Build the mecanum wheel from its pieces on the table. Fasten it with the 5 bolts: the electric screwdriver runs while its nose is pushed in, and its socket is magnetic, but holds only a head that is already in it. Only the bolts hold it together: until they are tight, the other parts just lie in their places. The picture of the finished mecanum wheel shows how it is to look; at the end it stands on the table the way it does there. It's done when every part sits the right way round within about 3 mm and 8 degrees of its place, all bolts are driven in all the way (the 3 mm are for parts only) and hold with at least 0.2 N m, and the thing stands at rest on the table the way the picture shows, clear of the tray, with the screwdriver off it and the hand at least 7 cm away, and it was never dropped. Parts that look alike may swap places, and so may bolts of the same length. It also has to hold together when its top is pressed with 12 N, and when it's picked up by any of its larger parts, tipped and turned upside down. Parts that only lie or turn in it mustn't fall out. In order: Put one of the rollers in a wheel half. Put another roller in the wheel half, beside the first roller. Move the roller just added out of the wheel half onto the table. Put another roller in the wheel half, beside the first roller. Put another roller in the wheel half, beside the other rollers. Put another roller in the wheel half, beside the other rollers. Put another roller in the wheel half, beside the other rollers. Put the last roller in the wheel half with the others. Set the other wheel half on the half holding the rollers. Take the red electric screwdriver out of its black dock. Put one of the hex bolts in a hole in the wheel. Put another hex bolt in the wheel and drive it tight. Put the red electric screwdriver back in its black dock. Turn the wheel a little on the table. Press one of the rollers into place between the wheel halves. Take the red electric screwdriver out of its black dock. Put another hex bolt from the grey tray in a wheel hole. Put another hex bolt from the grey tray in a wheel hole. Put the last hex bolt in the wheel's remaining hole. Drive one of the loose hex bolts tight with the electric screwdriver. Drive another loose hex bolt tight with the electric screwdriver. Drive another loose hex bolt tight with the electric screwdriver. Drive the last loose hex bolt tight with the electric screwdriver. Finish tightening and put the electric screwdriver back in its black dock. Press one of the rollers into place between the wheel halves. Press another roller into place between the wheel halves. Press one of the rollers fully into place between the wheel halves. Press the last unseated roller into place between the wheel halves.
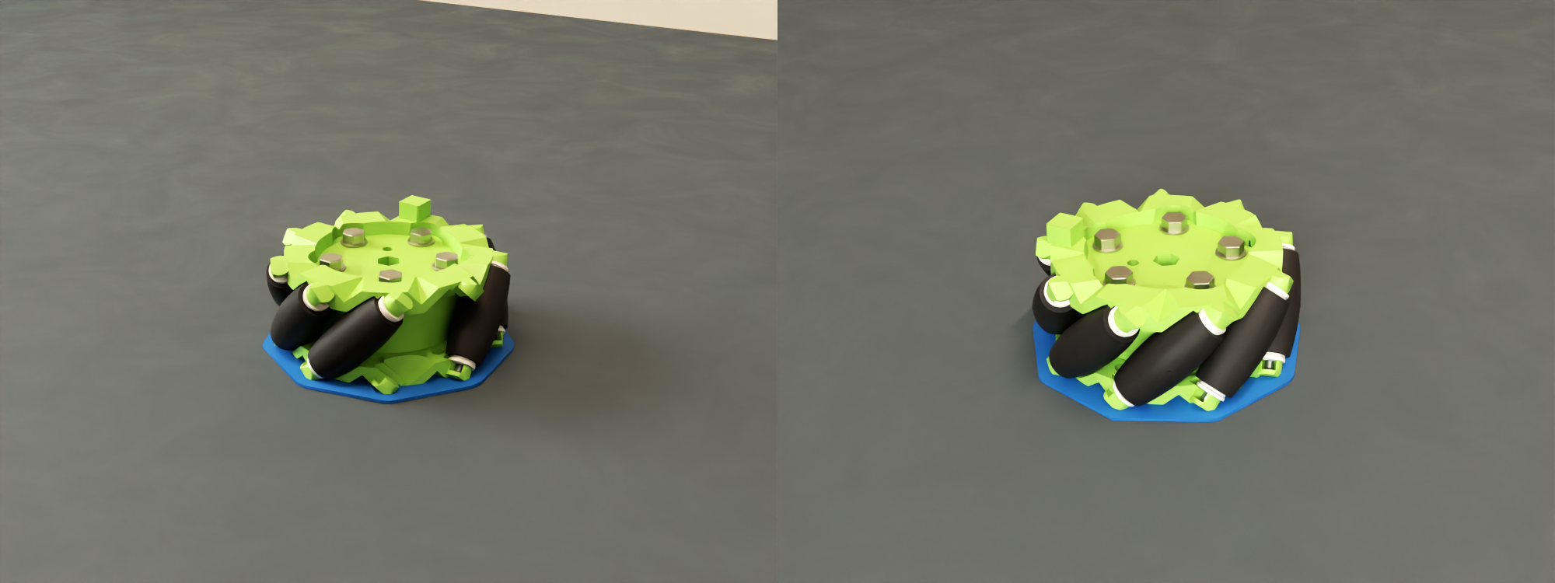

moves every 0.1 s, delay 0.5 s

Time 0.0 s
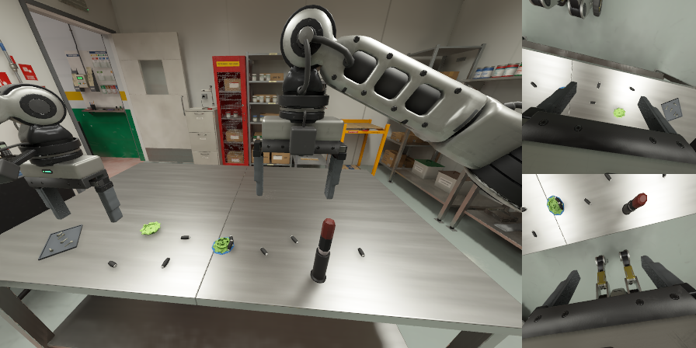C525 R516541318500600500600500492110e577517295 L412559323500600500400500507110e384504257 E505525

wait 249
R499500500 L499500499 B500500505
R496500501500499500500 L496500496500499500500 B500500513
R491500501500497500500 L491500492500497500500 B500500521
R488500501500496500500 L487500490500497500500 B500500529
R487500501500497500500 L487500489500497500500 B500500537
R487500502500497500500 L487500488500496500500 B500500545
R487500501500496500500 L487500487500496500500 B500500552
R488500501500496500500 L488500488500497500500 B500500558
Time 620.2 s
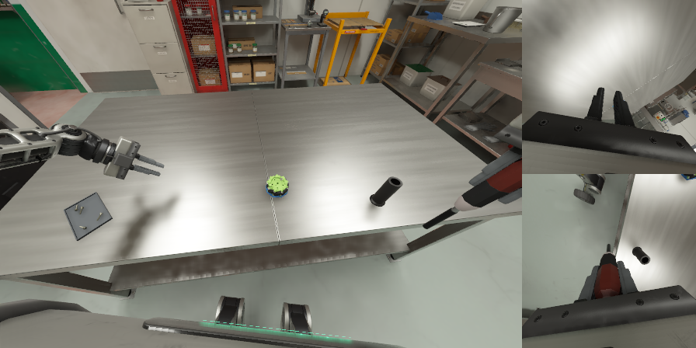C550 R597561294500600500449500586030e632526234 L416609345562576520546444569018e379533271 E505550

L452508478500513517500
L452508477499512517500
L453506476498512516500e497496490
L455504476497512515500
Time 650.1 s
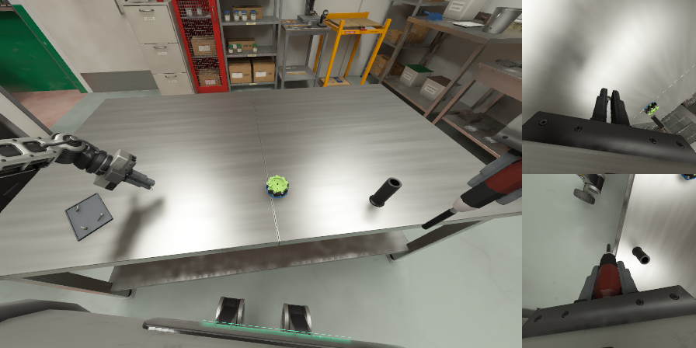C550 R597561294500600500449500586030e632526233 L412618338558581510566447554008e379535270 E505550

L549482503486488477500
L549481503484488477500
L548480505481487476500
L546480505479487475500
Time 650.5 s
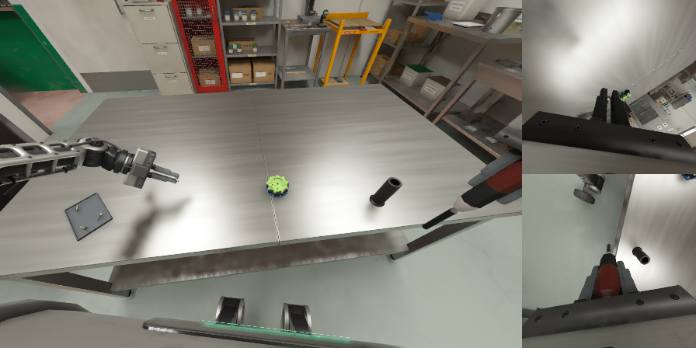C550 R597561294500600500449500586030e632525233 L434612341577563513538439569008e382538274 E505550

L543480505477488475500
L539481505476488475500
L536482505475489476500
L531485505474490477500
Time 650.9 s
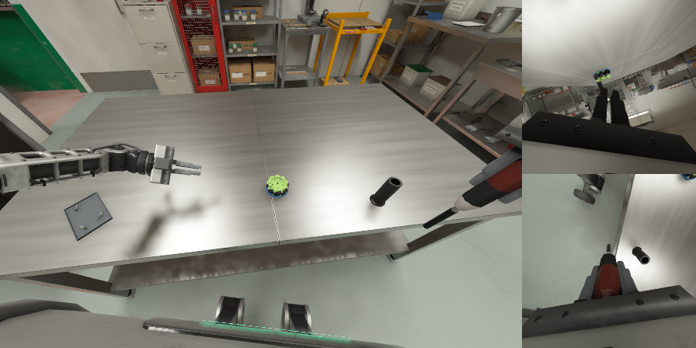C550 R597560294500600500449500586030e632526234 L455604343591537517505449586008e384542278 E505550

L528487505473491477500e511514504
L524490505472492477500
L522492504472492477500
L520496503471493478500
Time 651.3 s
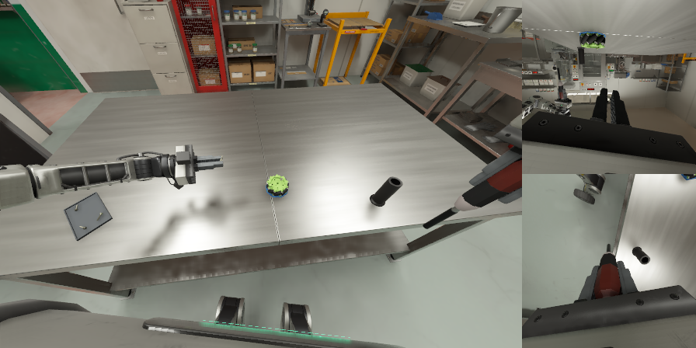C550 R597560294500600500449500586030e632525234 L473596346596509527475486596008e388549281 E505550

L519497502470494478500
L517500501470495479500
L516502499470495479500
L515505499469496479500
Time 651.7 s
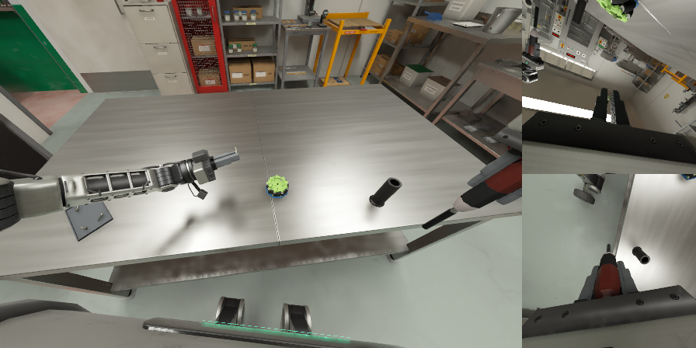C550 R597561294500600500449500586030e632526233 L485592348591490539467535588008e393557282 E505550

L514508498469496478500e510516496
L514510497469497478500
L513512495469497479500
L513512494470498479500
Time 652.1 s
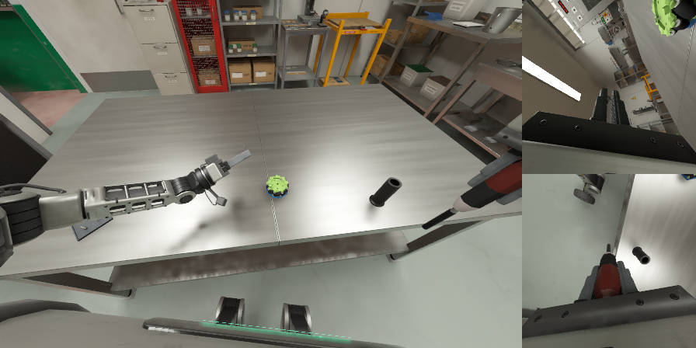C550 R597561294500600500449500586030e632526233 L493591349583482554478578559008e397565281 E505550

L514512492470498479500
L514513491469498479500
L514515489469499478500e509512494
L515514487470499478500
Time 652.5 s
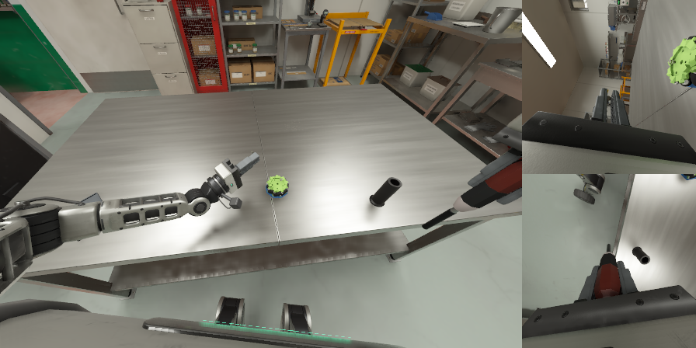C550 R597561294500600500449500586030e632526233 L499595348574484566506598517008e401572279 E505550

L515513485470499479500
L515511483470500478500
L515510483471500478500
L515509482472499479500e507508494
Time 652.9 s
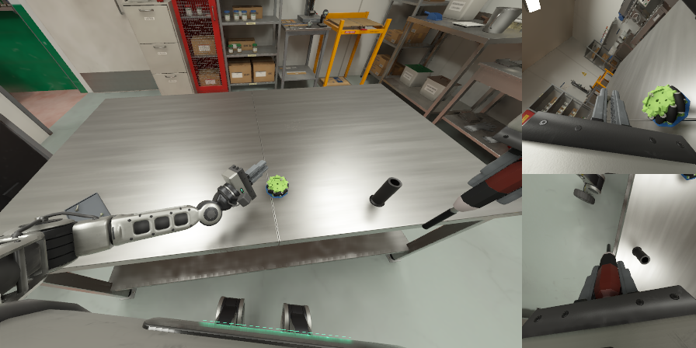C550 R597561294500600500449500586030e632526233 L505600344568494573537589473008e406579275 E505550

L515508482473499479500
L513508484477500482500
L510508489483500487500
L506508493490500492500
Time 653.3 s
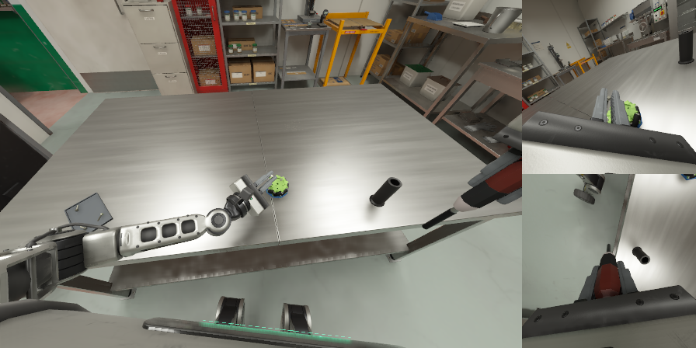C550 R597561294500600500449500586030e632526234 L512605338567504574562552441008e409584272 E505550

L503507497495500496500
hold
L500502500
hold
